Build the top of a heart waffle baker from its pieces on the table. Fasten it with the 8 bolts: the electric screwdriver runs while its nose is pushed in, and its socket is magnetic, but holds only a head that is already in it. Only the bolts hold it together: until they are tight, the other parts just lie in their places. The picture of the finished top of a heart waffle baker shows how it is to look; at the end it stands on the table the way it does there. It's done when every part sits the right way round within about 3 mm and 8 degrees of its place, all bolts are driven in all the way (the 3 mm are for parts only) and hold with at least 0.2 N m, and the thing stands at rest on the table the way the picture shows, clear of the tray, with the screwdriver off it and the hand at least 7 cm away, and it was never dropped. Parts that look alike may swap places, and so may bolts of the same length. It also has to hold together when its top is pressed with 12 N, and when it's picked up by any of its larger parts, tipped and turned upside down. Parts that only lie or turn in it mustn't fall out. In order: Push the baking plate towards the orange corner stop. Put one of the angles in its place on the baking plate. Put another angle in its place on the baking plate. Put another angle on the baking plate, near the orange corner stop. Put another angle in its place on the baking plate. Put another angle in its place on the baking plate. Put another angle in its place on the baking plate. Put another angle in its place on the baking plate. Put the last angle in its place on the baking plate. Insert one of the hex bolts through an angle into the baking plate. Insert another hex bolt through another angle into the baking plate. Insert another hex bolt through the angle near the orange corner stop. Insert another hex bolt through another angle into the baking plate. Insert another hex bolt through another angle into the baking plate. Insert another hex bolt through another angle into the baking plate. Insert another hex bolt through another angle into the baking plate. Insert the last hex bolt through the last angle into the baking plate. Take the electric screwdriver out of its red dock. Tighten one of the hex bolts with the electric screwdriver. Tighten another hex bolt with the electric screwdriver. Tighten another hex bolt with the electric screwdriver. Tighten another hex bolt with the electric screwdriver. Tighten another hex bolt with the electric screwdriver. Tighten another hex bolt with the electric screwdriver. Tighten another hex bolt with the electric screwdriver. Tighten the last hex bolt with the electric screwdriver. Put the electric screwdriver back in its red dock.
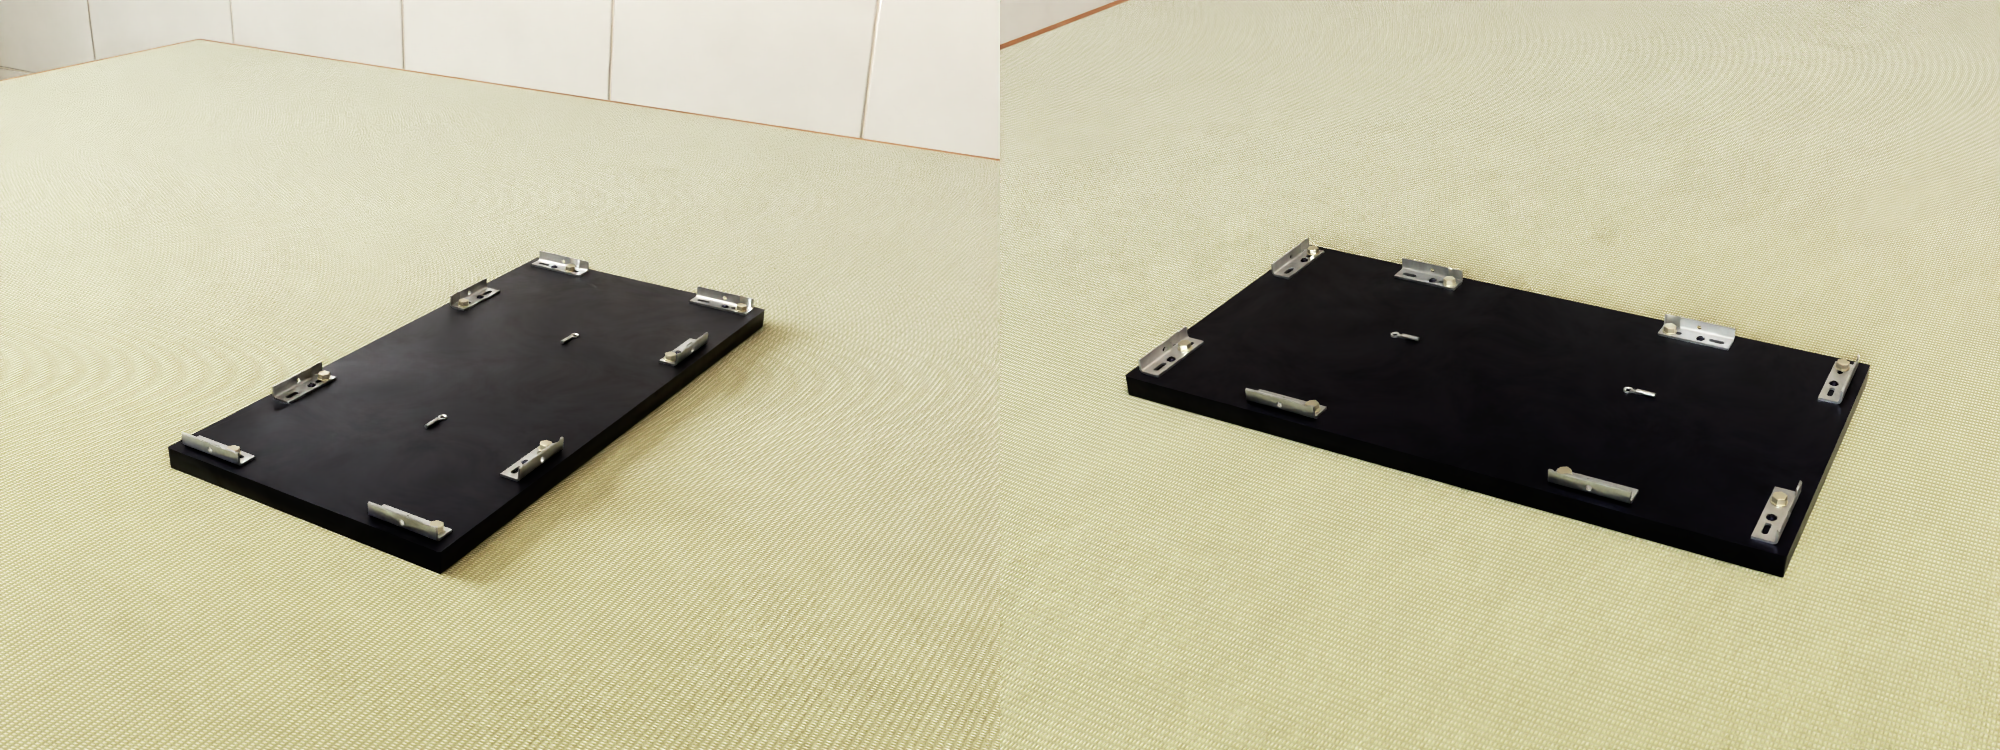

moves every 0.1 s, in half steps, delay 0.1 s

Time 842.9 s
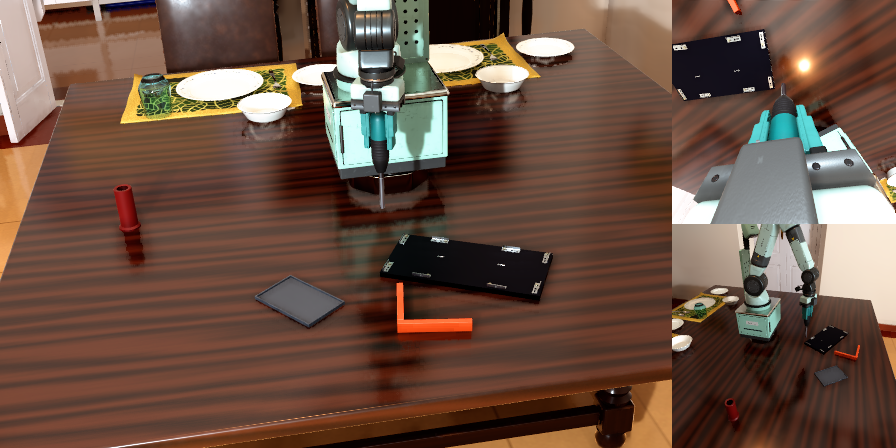C530 R505679646500600500405500533035e511556697

R392476500
R393490504
R391498508
R395500509
R393500509
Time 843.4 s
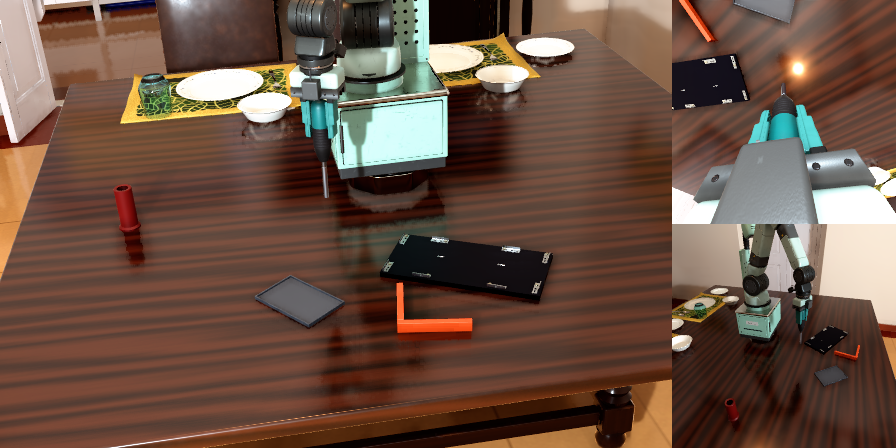C530 R477675647500600500405500533035e503557695

R390500510
R393500513
R397498519
R398498523
R398496523
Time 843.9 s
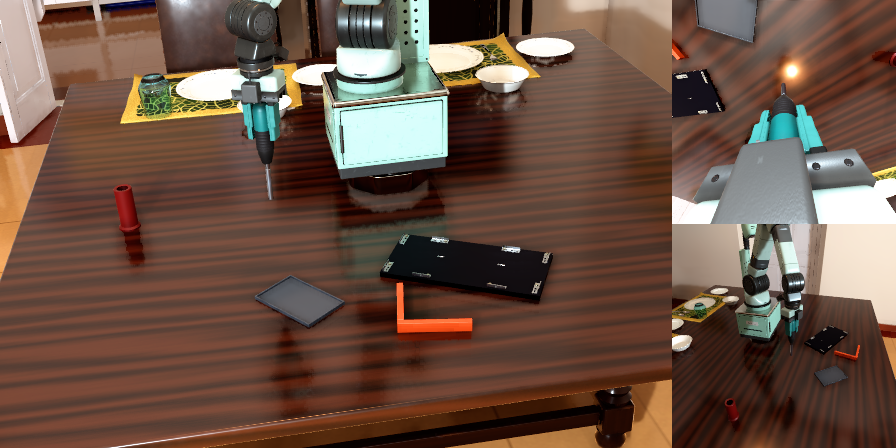C530 R448675651500600500405500532035e491560690

R397498525
R394498528
R396500529
R394500533
R399500537
